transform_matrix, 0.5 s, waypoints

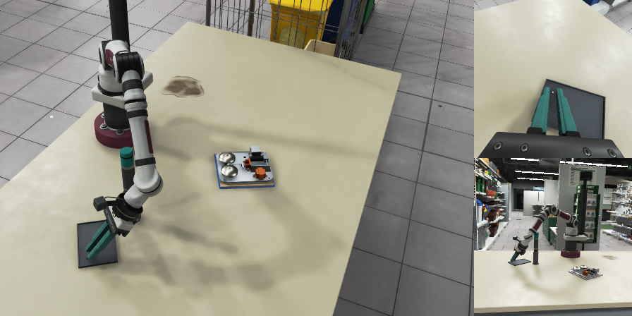R 207 -483 790, -45 -45 -78, -74 67 4, 13. Camera 786 -1160 1820, -24 73 -64, 93 36 7
matrix: -0.500 -0.742 -0.446 0.207 -0.595 0.669 -0.446 -0.483 0.629 0.042 -0.776 0.790; gripper: 0.013

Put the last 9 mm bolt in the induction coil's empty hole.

matrix: -0.356 -0.650 -0.671 0.206 -0.304 0.760 -0.575 -0.484 0.884 -0.001 -0.468 0.777
